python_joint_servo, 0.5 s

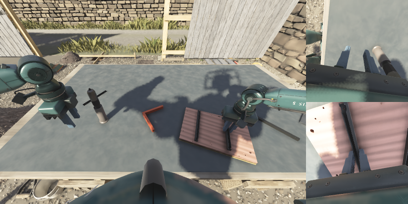R joints 104 66 -125 105 -90 67 -122, 421 -352 41, -1 0 -100, 35 94 0, 13. L joints 93 71 -90 119 92 -92 144, 385 304 152, 0 1 -100, 100 9 0, 34. Torso joints 328. Base. Head 0 43. Camera 112 0 501, 73 0 -68, 0 -100 0
right.servo_j([1.817, 1.147, -2.186, 1.839, -1.571, 1.172, -2.124])
right.gripper.move(0.013)
left.servo_j([1.621, 1.231, -1.571, 2.076, 1.611, -1.606, 2.506])
left.gripper.move(0.034)
torso.move(0.328)
base.move(0.000, 0.000, 0.000)
head.move(0.002, 0.749)

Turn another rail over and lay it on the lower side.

right.servo_j([1.812, 1.135, -2.191, 1.840, -1.588, 1.173, -2.114])
right.gripper.move(0.000)
left.servo_j([1.621, 1.230, -1.570, 2.076, 1.612, -1.606, 2.506])
head.move(0.000, 0.749)
